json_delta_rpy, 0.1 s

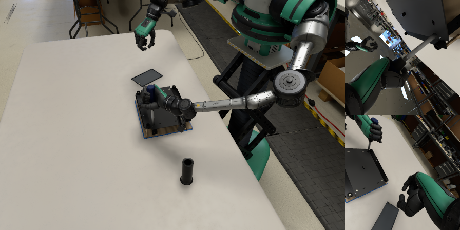R 448 -252 227, 0 0 -100, 95 32 0, 2, tips 18 34 106, 18 60 108, 7 44 74, -10 40 66, -21 39 60. L 624 20 182, 90 -43 -9, 44 89 13, 0, tips 35 -64 102, 20 -38 67, 6 -37 67, -9 -33 62, -22 -31 59. Base. Camera 865 750 819, -36 -64 -68, -88 48 1

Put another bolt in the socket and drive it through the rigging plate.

{}
